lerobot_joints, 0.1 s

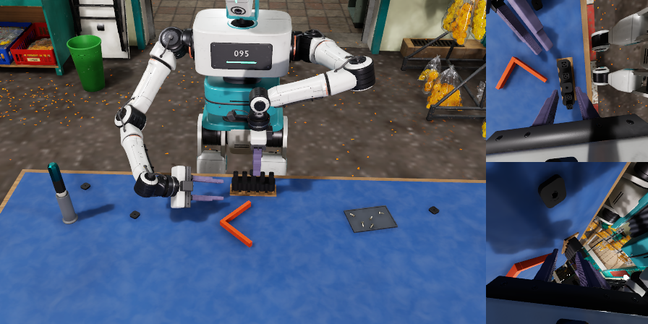R joints 45 28 -50 64 -66 91 130, 430 -61 52, -42 80 -43, -76 -4 65, 45. L joints 102 24 -107 114 -85 75 -1, 373 62 109, 1 0 -100, -100 -4 -1, 44. Torso joints 328. Base. Camera 1529 54 1082, -77 -2 -64, -4 100 1
{"right_j1.pos": 45.4, "right_j2.pos": 28.0, "right_j3.pos": -50.1, "right_j4.pos": 63.9, "right_j5.pos": -66.3, "right_j6.pos": 91.0, "right_j7.pos": 130.2, "right_grip.pos": 35, "left_j1.pos": 101.6, "left_j2.pos": 24.5, "left_j3.pos": -107.1, "left_j4.pos": 113.6, "left_j5.pos": -85.1, "left_j6.pos": 74.5, "left_j7.pos": -1.0, "left_grip.pos": 34, "t1.pos": 328.1, "forward.pos": 0.0, "left.pos": 0.0, "turn_left.pos": 0.0}

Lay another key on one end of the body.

{"right_j1.pos": 46.4, "right_j2.pos": 31.1, "right_j3.pos": -49.5, "right_j4.pos": 71.0, "right_j5.pos": -70.7, "right_j6.pos": 90.9, "right_j7.pos": 113.4, "right_grip.pos": 35, "left_j1.pos": 103.7, "left_j2.pos": 32.0, "left_j3.pos": -107.2, "left_j4.pos": 116.9, "left_j5.pos": -84.1, "left_j6.pos": 76.0, "left_j7.pos": 2.2, "left_grip.pos": 36, "t1.pos": 328.1, "forward.pos": 0.0, "left.pos": 0.0, "turn_left.pos": 0.0}
